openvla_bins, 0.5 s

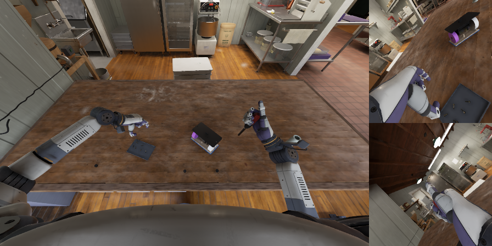R 237 -31 506, -95 -31 -3, 28 -90 35, 0, tips 66 95 80, 22 46 79, 5 37 68, -11 36 66, -29 46 73. L -250 43 705, 6 64 76, -70 57 -43, 41, tips 16 -10 117, 15 -88 125, 6 -43 74, -10 -41 66, -21 -40 59. Base. Head 0 52. Camera 699, 0 -61 -79

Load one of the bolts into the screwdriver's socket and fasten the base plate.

128 128 128 128 128 128 0 128 128 128 128 128 128 128 128 128 128 128 128 128 128 128 85 150 169 104 144 118 29 130 115 127 130 142 120 128 128 128 128 128 128 128 128 128 128 128 128 128 128
